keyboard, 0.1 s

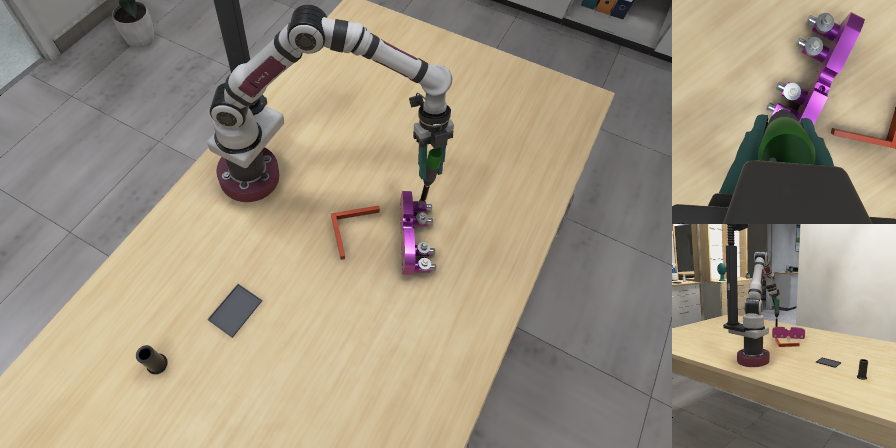R 228 974 705, 9 96 -25, -95 0 -31, 32. Camera 1158, 0 87 50, 100 0 0

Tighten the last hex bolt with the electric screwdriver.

> d1 f2 x32
